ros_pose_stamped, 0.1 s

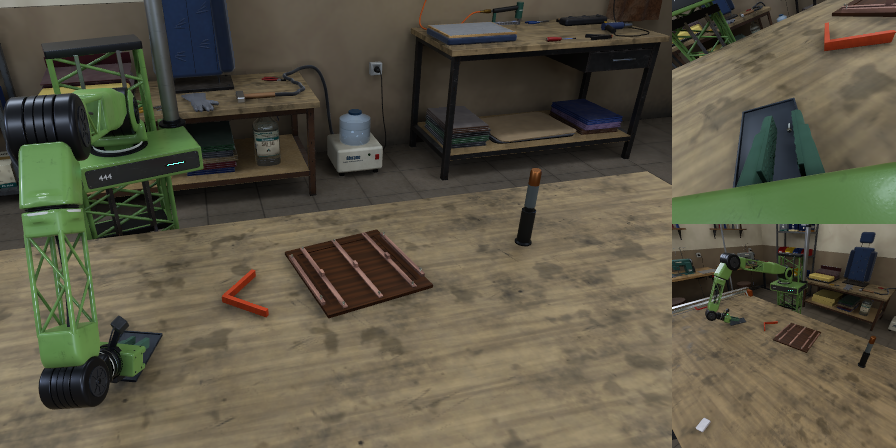R 782 -105 33, -73 54 -41, 60 80 0, 21. Base. Camera 1818 -158 874, -77 40 -50, 47 89 -1
pose: {position: {x: 0.7817, y: -0.1051, z: 0.0333}, orientation: {x: -0.263, y: -0.796, z: -0.171, w: 0.518}}
gripper: {position: 0.0210}
base: {forward: 0.0000, left: 0.0000, turn_left: 0.000}

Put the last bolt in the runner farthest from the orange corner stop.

pose: {position: {x: 0.7778, y: -0.1019, z: 0.0245}, orientation: {x: -0.275, y: -0.792, z: -0.179, w: 0.515}}
gripper: {position: 0.0112}
